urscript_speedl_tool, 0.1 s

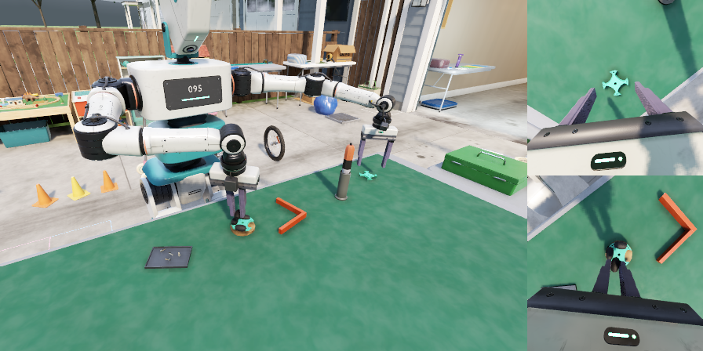R -69 502 677, 2 99 17, 98 1 -18, 20. L 477 514 1059, 0 100 1, -99 -1 12, 92. Base. Camera 583, 1 48 88, 100 -2 0

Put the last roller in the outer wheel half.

speedl(in_tool([0.052, 0.097, 0.065, 0.00, 0.00, 0.00]), a=5) # right
rq_move(227) # right
speedl(in_tool([0.000, 0.000, 0.000, 0.00, 0.00, 0.00]), a=5) # left
rq_move(72) # left
set_base([0.000, 0.000, 0.00])
